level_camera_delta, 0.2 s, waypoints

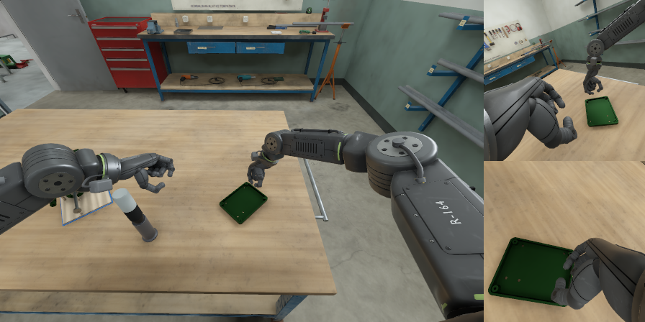R 45 541 432, -9 85 -52, -43 44 79, 9, tips 15 24 90, 15 54 92, 5 36 63, -8 34 55, -18 32 50. L -179 356 298, 45 89 2, -38 21 -90, 9, tips 14 -24 90, 15 -55 92, 5 -36 62, -8 -34 55, -18 -33 50. Base. Camera 607, 0 69 72, 100 0 0

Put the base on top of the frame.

R499506512509537488499t500500500i500500500m500500499r500500500l500500500 L565586514507516520499t500500500i500501500m500500499r500500500l500500499 B500500500
